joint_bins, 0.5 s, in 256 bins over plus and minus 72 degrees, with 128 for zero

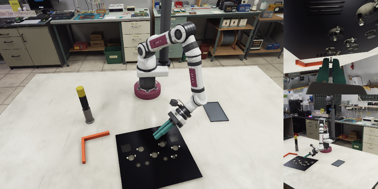R joints -34 53 106 -89 74 -28, 401 25 62, 34 -77 -55, 94 26 22, 6. Camera 883 -28 675, -78 -1 -62, 2 100 -3

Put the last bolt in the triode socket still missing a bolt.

137 141 119 116 134 109 0
